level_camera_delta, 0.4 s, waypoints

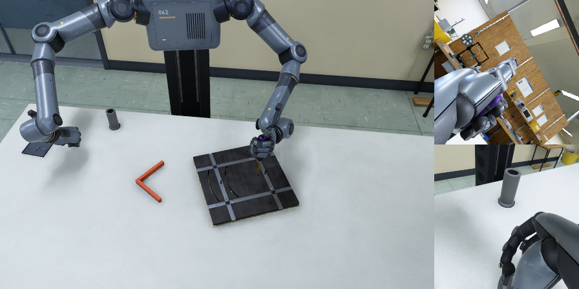R -581 1042 999, -28 91 30, 88 12 45, 0, tips 17 39 107, 24 50 109, 6 44 68, -13 42 61. L 88 836 801, -93 -23 -28, -32 18 93, 0, tips 70 -94 79, 25 -47 84, 6 -36 72, -13 -37 72. Base. Camera 1087, 0 73 69, 100 0 0

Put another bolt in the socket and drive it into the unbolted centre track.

R565494483505554506500t501504499i500497497m500500500r500500500 L442487521498507500500t497498500i500501497m500499496r500499497 B500500500
